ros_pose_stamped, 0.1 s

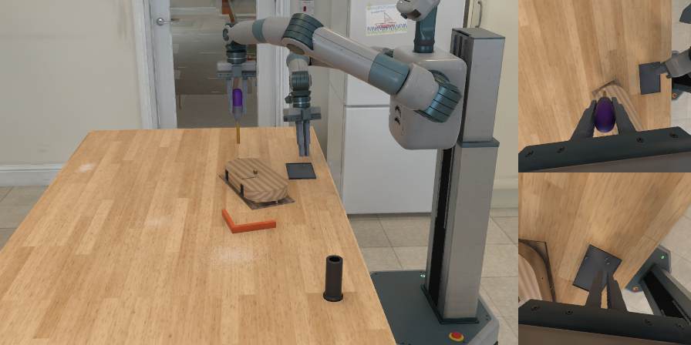R 412 -153 818, -5 24 -97, -95 -31 -3, 10. L 650 -112 995, 0 1 -100, -100 0 0, 34. Base. Camera 646 1947 1562, -3 -93 -36, -100 4 -1
right_pose: {position: {x: 0.4125, y: -0.1526, z: 0.8176}, orientation: {x: -0.804, y: 0.582, z: 0.090, w: 0.082}}
right_gripper: {position: 0.0099}
left_pose: {position: {x: 0.6496, y: -0.1125, z: 0.9946}, orientation: {x: -0.707, y: 0.707, z: 0.003, w: 0.003}}
left_gripper: {position: 0.0344}
base: {forward: 0.0000, left: 0.0000, turn_left: 0.000}

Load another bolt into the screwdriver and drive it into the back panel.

right_pose: {position: {x: 0.4083, y: -0.1552, z: 0.7949}, orientation: {x: -0.779, y: 0.615, z: 0.096, w: 0.078}}
left_pose: {position: {x: 0.6497, y: -0.1122, z: 0.9956}, orientation: {x: -0.707, y: 0.707, z: 0.003, w: 0.003}}
left_gripper: {position: 0.0244}
base: {forward: -0.0002, left: -0.0001, turn_left: 0.000}
